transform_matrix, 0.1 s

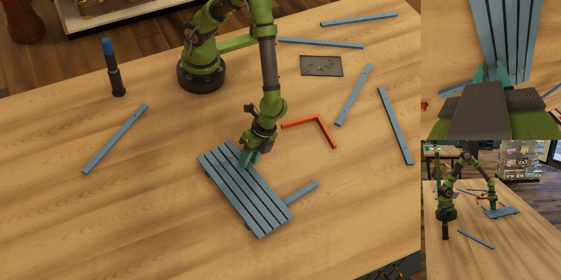R 399 -11 35, 5 -30 -95, 18 -94 31, 28. Camera 1026 -385 1171, -53 22 -82, 38 92 -1
matrix: 0.983 0.178 0.053 0.399 0.186 -0.935 -0.301 -0.011 -0.004 0.306 -0.952 0.035; gripper: 0.028

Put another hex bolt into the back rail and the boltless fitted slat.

matrix: 0.982 0.182 0.055 0.398 0.190 -0.934 -0.301 -0.009 -0.004 0.306 -0.952 0.043
